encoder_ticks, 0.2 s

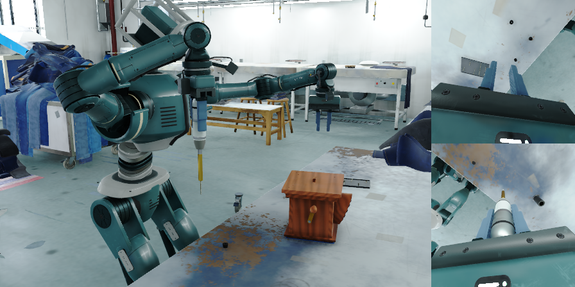R joints 130 62 -101 99 -67 112 -11, 403 -333 410, 1 0 -100, 77 -64 0, 32. L joints 88 57 -72 78 -94 106 -55, 513 392 272, 0 0 -100, -97 -23 0, 25. Torso joints 382. Base. Camera 946 -1248 623, -46 85 -24, 88 47 -2
3529,2754,904,3169,1285,3317,1921,32,3054,2692,1227,2940,975,3257,1418,25,382,0,0,2048

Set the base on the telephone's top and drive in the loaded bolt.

3514,2716,910,3170,1295,3295,1957,0,3045,2711,1233,3011,991,3258,1437,25,383,0,0,2048
